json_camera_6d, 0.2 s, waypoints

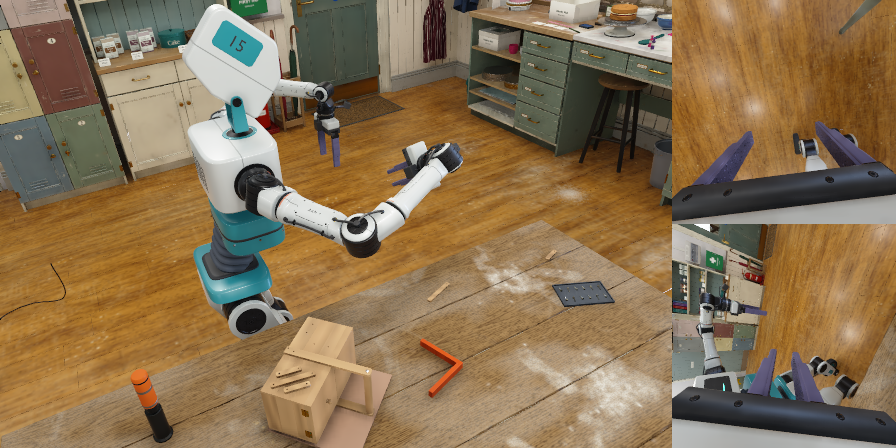R 173 -139 1535, -40 10 91, 38 92 7, 28. L -24 -256 2004, 8 84 54, 42 46 -78, 114. Base. Camera 1854, -8 -83 -55
{"right": {"position": [0.173, -0.139, 1.535], "rotation": [0.832, -0.374, 0.409, 0.380, 0.922, 0.071], "gripper": 0.028}, "left": {"position": [-0.024, -0.256, 2.004], "rotation": [0.902, -0.291, 0.318, 0.424, 0.465, -0.777], "gripper": 0.114}, "base": [0.000, 0.000, 0.000]}

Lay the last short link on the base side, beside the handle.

{"right": {"position": [0.174, -0.139, 1.536], "rotation": [0.832, -0.374, 0.410, 0.380, 0.922, 0.071], "gripper": 0.028}, "left": {"position": [-0.023, -0.256, 2.004], "rotation": [0.902, -0.290, 0.319, 0.424, 0.465, -0.777], "gripper": 0.114}, "base": [0.062, 0.000, -0.002]}
